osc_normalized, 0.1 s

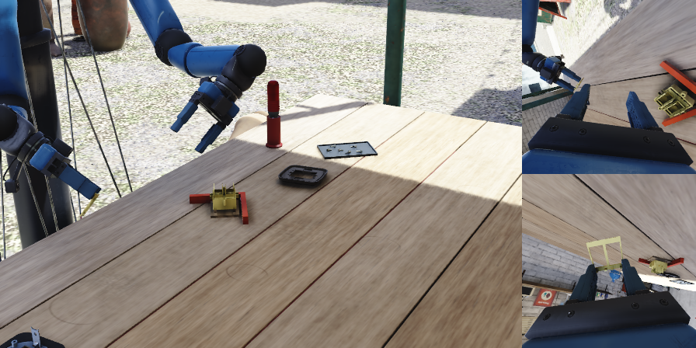R 511 -389 145, 76 27 -59, -58 70 -42, 45. L 554 -121 180, -30 -69 -66, 43 52 -74, 66. Base. Camera 1517 -1319 740, -50 77 -39, 84 54 -2

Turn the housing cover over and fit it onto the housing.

[0.006, 0.117, 0.062, 0.020, -0.163, 0.072, 0.24, 0.014, -0.044, 0.081, 0.009, 0.162, 0.067, -0.41, 0.000, 0.000, 0.000]
